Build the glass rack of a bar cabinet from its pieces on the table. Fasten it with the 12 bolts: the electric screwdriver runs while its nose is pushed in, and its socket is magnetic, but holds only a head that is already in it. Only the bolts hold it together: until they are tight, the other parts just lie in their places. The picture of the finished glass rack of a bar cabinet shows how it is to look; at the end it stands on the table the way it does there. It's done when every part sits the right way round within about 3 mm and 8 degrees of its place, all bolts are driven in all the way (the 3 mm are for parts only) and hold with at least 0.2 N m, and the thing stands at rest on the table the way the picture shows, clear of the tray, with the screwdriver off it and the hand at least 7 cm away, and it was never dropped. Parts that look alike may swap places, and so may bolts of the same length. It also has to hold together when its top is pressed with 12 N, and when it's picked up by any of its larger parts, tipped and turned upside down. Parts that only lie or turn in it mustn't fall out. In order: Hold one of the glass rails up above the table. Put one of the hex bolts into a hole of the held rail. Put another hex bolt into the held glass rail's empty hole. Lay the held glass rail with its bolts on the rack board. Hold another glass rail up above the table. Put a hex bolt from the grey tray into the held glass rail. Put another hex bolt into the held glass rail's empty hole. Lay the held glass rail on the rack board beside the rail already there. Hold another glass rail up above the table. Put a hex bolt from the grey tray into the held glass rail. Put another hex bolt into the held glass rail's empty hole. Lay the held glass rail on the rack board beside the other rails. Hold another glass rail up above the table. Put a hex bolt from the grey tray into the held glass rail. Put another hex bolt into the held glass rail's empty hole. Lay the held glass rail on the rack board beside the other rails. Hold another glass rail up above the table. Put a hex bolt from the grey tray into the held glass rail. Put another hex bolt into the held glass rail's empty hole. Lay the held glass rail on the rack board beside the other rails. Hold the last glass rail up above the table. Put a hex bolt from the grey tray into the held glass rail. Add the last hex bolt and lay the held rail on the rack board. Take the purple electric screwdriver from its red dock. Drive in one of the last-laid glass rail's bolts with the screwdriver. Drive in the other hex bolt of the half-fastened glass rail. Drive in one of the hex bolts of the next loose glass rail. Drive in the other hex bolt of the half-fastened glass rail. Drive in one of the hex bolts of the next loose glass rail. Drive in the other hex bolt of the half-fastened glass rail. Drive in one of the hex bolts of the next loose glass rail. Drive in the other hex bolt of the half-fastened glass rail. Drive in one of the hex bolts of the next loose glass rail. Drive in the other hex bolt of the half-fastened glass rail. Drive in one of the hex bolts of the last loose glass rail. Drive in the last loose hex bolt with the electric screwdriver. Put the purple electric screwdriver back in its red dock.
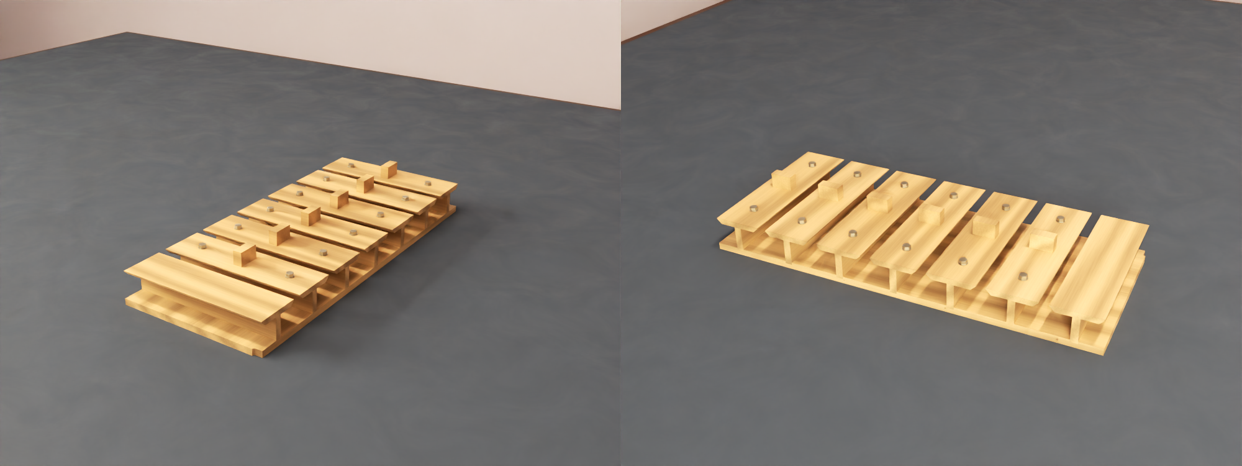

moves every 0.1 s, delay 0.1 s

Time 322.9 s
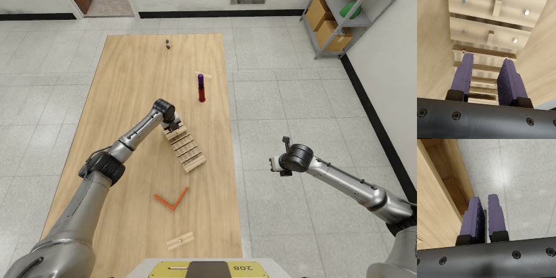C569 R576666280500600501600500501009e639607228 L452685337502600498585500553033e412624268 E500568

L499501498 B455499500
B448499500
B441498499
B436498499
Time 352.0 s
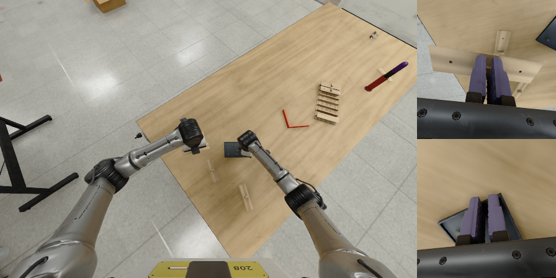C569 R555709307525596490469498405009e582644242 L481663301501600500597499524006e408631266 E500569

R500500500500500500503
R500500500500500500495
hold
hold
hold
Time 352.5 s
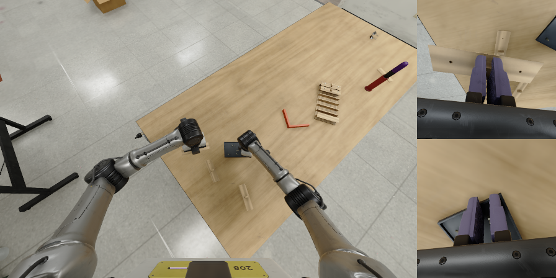C569 R555709307525596490469498405011e582644242 L481663301501600500597499524006e408631266 E500569

hold
hold
R500497500500500500497
R500492500
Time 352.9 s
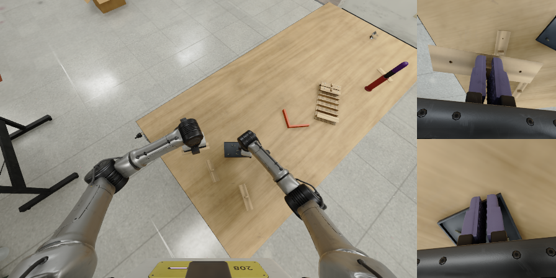C569 R555708307525596490469498405006e582644242 L481663301501600500597499524006e408631266 E500569

R500492500
hold
hold
R500500500
hold
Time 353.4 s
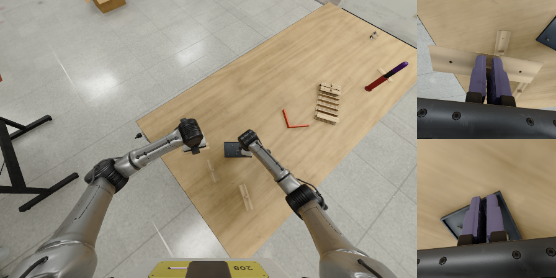C569 R555706307525596490469498405006e583644242 L481663301501600500597499524006e408631266 E500569

Re453526472
hold
R499504494499501500500
hold
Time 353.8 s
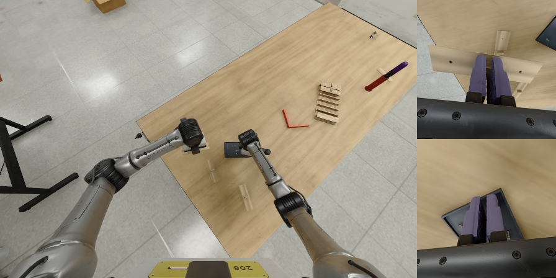C569 R554707306524596490469498405006e571651235 L480663300501600500597500524006e408631265 E500569

hold
hold
hold
hold
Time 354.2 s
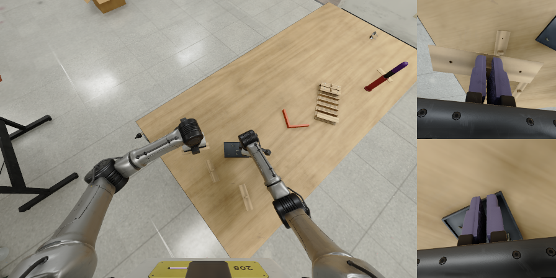C569 R555706307525596490469498405006e571651235 L481663301501600500597499524006e408631266 E500569

hold
hold
hold
hold
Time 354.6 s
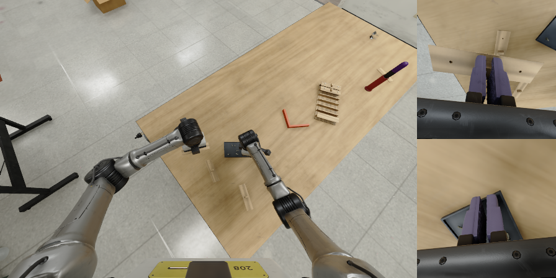C569 R555706307525596490469499405006e571651235 L481663301501600500597499524006e408631266 E500569

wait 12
R500499500
R498497499501498501500
R494493498503494502500
R488489497507487505500
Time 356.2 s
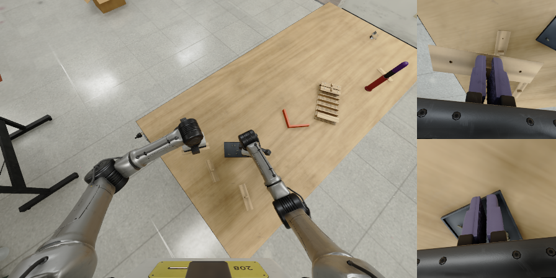C569 R554705307524597492471499404006e572651234 L481663301501600500597499524006e408631266 E500569

R481484496511479507500
R474479494515471507500
R468475492520465506500e526499475
R464474492524462503500
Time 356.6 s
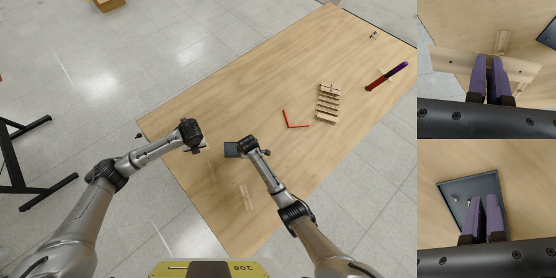C569 R545698305514598517504516401006e580652224 L481663301501600500597499524006e408631266 E500569

R463474491526462500500
R462473492528463496500e523495486
R462471493529465493500
R464469494531468490500
